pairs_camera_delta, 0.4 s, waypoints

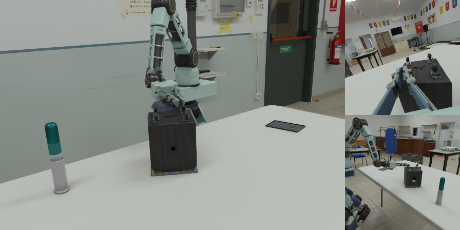R 22 -48 1053, 36 35 -86, -93 14 -33, 6. Base. Camera 1216, -5 -96 -28

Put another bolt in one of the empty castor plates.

position x=-1 y=+8 z=+3 rotation rx=-9.8 ry=+1.6 rz=-3.3 grip=-1 | base forward=+0 left=+0 turn_left=+0.0
